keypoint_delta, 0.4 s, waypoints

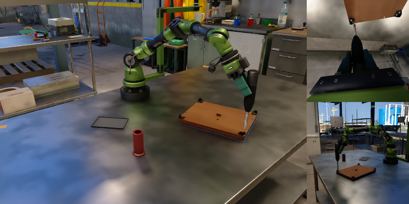R 341 327 834, 50 82 -29, 50 0 86, 37. Camera 534, -1 40 91, 100 2 0

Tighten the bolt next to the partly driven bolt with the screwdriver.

R495498520505500508495500492
